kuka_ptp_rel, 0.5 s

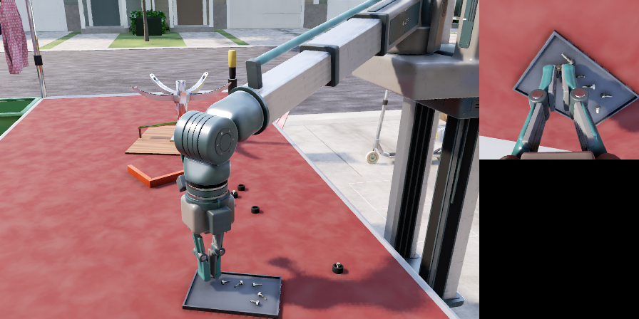R joints -41 79 218 219 0 -80 -69, 714 578 33, 0 0 -100, -94 -34 0, 6. Torso joints 694. Base. Camera 783 1169 456, -19 -91 -36, -98 20 0

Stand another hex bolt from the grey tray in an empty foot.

PTP_REL {A1 2.53, A2 -0.78, A3 -52.1, A4 -52.2, A5 0.08, A6 1.00, A7 -14.03}
GRIP(0.3)
